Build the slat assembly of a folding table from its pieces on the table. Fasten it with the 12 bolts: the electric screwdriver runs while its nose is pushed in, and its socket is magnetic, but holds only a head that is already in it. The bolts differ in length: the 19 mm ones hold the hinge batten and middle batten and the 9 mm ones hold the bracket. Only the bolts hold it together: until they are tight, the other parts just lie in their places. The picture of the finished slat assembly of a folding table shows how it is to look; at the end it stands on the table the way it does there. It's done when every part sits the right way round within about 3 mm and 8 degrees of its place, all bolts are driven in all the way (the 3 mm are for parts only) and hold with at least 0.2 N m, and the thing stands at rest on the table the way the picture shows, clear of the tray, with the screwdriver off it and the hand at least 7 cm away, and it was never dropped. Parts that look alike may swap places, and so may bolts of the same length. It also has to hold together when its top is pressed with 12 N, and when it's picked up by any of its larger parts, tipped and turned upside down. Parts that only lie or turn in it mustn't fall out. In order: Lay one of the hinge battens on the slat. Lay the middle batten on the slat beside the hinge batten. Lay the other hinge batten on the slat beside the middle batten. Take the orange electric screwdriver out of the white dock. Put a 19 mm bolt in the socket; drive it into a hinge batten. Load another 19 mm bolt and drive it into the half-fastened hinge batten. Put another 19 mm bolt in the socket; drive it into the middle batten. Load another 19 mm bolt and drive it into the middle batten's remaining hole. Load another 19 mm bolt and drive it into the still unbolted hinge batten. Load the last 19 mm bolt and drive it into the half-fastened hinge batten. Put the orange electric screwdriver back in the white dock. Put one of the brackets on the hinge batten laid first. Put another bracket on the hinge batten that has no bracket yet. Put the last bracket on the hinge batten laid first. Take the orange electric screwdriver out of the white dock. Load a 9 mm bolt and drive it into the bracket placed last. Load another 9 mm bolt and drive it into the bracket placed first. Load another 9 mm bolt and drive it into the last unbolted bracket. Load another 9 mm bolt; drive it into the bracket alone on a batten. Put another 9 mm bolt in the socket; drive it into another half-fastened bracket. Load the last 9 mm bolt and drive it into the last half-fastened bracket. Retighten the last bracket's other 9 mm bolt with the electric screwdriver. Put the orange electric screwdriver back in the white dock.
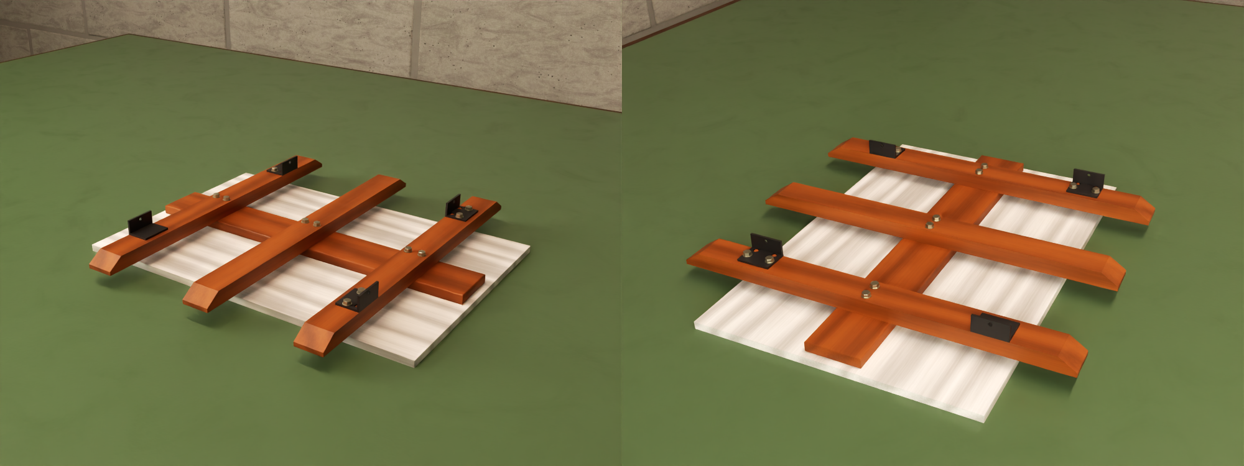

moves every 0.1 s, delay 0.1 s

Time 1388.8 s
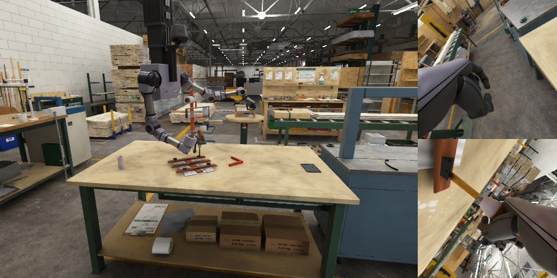C515 R495615686589511545454512588000t535562604i521537568m505536569r489531564l475529562e395584670 L606577830500600500401500490001t515465608i522442610m505457574r489460566l473463559e504537808

Ri499509488m502510489r501512488l499511484
Ri499509488m502510489r501512488l499511485
Ri499509488m502510489r501512488l499511485
Ri499509488m502510490r501512488l499511484
Ri499509488m502510490r501512488l499511484
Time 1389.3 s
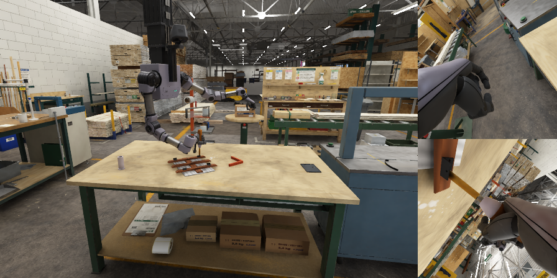C515 R496615686589511545454512588000t535562604i521537568m505536569r489531564l475529562e395584670 L606577830500600500401500490001t515465608i522442610m505457574r489460566l473463559e504537808

Ri499509488m502510489r501512488l499511484
Ri499509488m502510489r501512488l499511484
Ri499509488m502510489r501512488l499511484
Ri499509488m502510489r501512488l499511484
Ri499509488m502510489r501512488l499511485
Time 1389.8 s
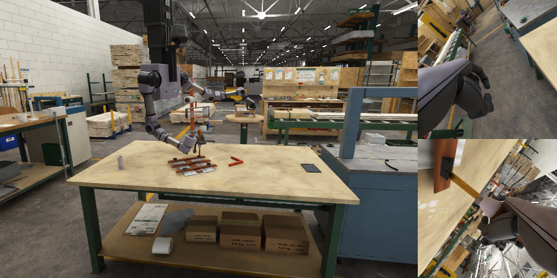C515 R496615686589511545454512588000t535562604i521537568m505536569r489531564l475529562e395584670 L606577830500600500401500490001t515465608i522442610m505457574r489460566l473463559e504537808

Ri499509488m502510489r501512488l499511485
Ri499509488m502510489r501512488l499511484
Ri499509488m502510490r501512488l499511484
R498503500i499509488m502510490r501512488l499511484
R497501501500500497500i499509488m502510489r501512488l499511484
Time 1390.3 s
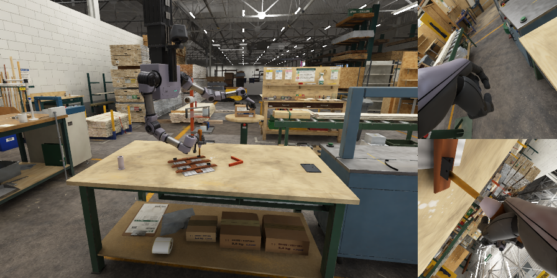C515 R496615686589511545454512588000t535562604i521537568m505536569r489531564l475529562e395584670 L606577830500600500401500490001t515465608i522442610m505457574r489460566l473463559e504537808

R495497503499500494500i499509488m502510489r501512488l499511484
R490495505497500490500i499509488m502510489r501512488l499511484
R484495506495500486500i499509488m502510490r501512488l499511484
R480497507494500482500i499509488m502510490r501512488l499511484
R479498508493500480500i499509488m502510490r501512488l499511484
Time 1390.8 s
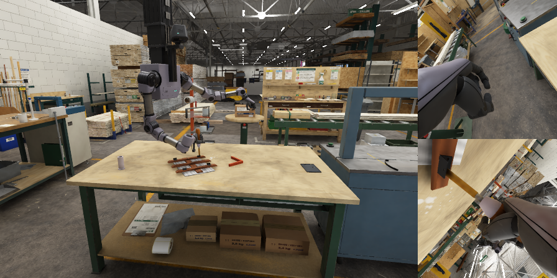C515 R492613687590503544456521587000t535562604i521537568m505536569r489531564l475529562e390584673 L606577830500600500401500490001t515465608i522442610m505457574r489460566l473463559e504537808

R479500508493500481500i499509488m502510489r501512488l499511484
R481500507493500482500i499509488m502510489r501512488l499511484
R484501506494500484500i499509488m502510489r501512488l499511485
R487502505496500487500i499509488m502510489r501512488l499511485
R493500504498500492500i499509488m502510489r501512488l499511484
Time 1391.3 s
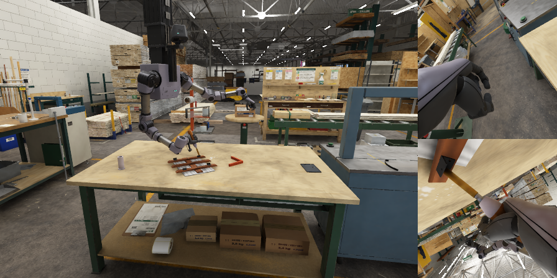C515 R482612691587480546466544583000t535562604i521537568m505536568r489531564l475529562e380583678 L606577831500600500401500490001t515465608i522442610m505457574r489460566l473463559e504537808

R497498502i499509488m502510490r501512488l499511484
R498495501i499509488m502510490r501512488l499511484
R497492501i499510488m502510490r501512488l499511484
R497492501i499510488m502510489r501512488l499511484
Ri499509488m502510489r501512488l499511484
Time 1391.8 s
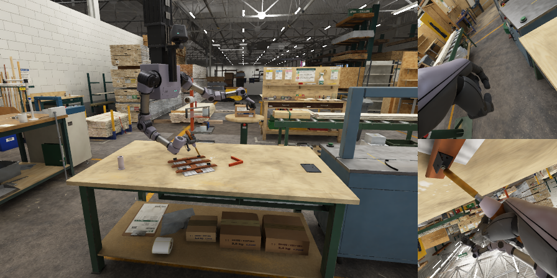C515 R479610692585474546470548583000t535562604i521537568m505536569r489531564l475529562e377582680 L606577830500600500401500490001t515465608i522442610m505457574r489460566l473463559e504537808

Ri499509488m502510490r501512488l499511484
Ri499510488m502510490r501512488l499511484
Ri499510488m502510490r501512488l499511485
Ri499510488m502510489r501512488l499511485
Ri499510488m502510489r501512488l499511484
Ri499510488m502510489r501512488l499511484
Ri499510488m502510490r501512488l499511484
Ri499510488m502510490r501512489l499511484
Ri499510488m502510490r501512489l499511484
Ri499510488m502510489r501512488l499511484
Ri499510488m502510489r501512488l499511484
Ri499510488m502510489r501512488l499511484
Ri499510488m502510490r501512488l499511484
Ri499510488m502510490r501512488l499511484
Ri499510488m502510489r501512488l499511484
Ri499510488m502510489r501512488l499511484
Ri499510488m502510489r501512488l499511484
Ri499510488m502510490r501512488l499511484
Ri499510488m502510490r501512488l499511484
Ri499510488m502510489r501512488l499511484
Ri499510488m502510489r501512488l499511484
Ri499510488m502510489r501512488l499511484
Ri499510488m502510489r501512488l499511484
Ri499510488m502510490r501512488l499511484
Ri499510488m502510490r501512488l499511484
Ri499510488m502510490r501512488l499511484
Ri499510488m502510489r501512488l499511484
Ri499510488m502510489r501512488l499511484
Ri499510488m502510489r501512488l499511484
Ri499510488m502510489r501511488l499511484
Ri499510488m502510489r501511488l499511484
Ri499510488m502510490r501512488l499511484
Ri499510489m502510490r501512488l499511484
Ri499510489m502510490r501512488l499511484
Ri499510488m502510489r501512488l499511484
Ri499509488m502510489r501512488l499511484
Ri499509488m502510489r501512488l499511484
Ri499510488m502510489r501512488l499511484
Ri499510488m502510489r501512488l499511484
Ri499510488m502510489r501512488l499511484
Ri499510488m502510490r501512488l499511484
Ri499510488m502510490r501512488l499511484
Ri499510488m502510490r501511488l499511484
Ri499510488m502510489r501511488l499511484
Ri499509488m502510489r501511488l499511484
Ri499509488m502510489r501512488l499511484
Ri499510488m502510489r501512488l499511484
Ri499510488m502510489r501512488l499511484
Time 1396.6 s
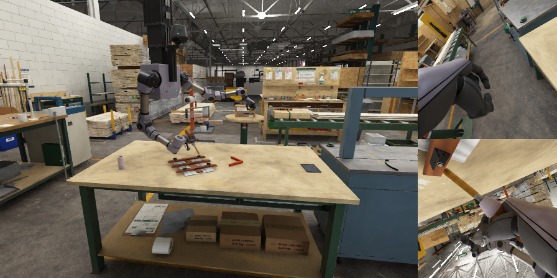C515 R478609692585474546470547583000t535562604i521537568m505536569r489531564l475529562e377582680 L606577830500600500401500490001t515465608i522442610m505457574r489460566l473463559e504537808

Ri499510488m502510489r501511488l499511484
Ri499510488m502510490r501511488l499511484
Ri499510488m502510490r501511488l499511484
Ri499509488m502510490r501512488l499511484
Ri499509488m502510489r501512488l499511484
Ri499509488m502510489r501511488l499511484
Ri499510488m502510489r501511488l499511484
Ri499510488m502510489r501511488l499511484
Ri499510488m502510490r501512488l499511484
Ri499509488m502510490r501512488l499511484
Ri499509488m502510490r501512488l499511484
Ri499509488m502510489r501511488l499511484
Ri499510488m502510489r501511488l499511484
Ri499510488m502510489r501511488l499511484
Ri499509488m502510489r501512488l499511484
Ri499509488m502510489r501512488l499511484
Ri499509488m502510490r501511488l499511485
Ri499510488m502510490r501511488l499511485
Ri499510488m502510490r501511488l499511484
Ri499509488m502510489r501511488l499511484
Ri499509488m502510489r501511488l499511484
R500493499i499509488m502510489r501511488l499511484 L500496500
R501480499i499510488m502510489r501512488l499511484 L499488501
R505466497498499499500i499510488m502510489r501512488l499511484 L499482502
R512456493497498495500i499509488m502510490r501512488l499511484 L498479502
R519453489497497492500i499509488m502510490r501511488l499511484 L499483501
R524453489497497491500i499509488m502510490r501511488l499511484
